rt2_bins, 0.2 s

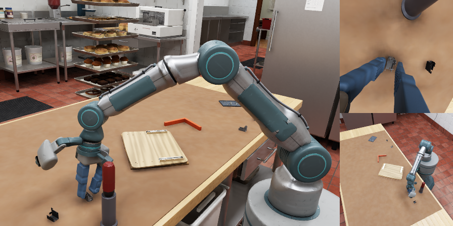R 547 432 28, 3 18 -98, 16 97 18, 27. Base. Camera -98 932 609, 53 -77 -36, -81 -59 7

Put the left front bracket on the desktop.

0 129 128 125 128 128 128 177 128 128 128
